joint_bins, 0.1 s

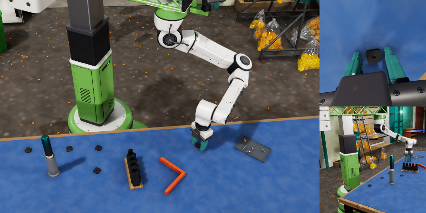R joints -22 68 105 115 -64 -86 23, 587 -230 13, -1 0 -100, -86 51 1, 44. Torso joints 379. Base. Camera 751 -1339 1275, -23 69 -68, 93 36 5

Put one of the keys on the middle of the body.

128 128 128 128 128 128 128 47 128 128 128 128
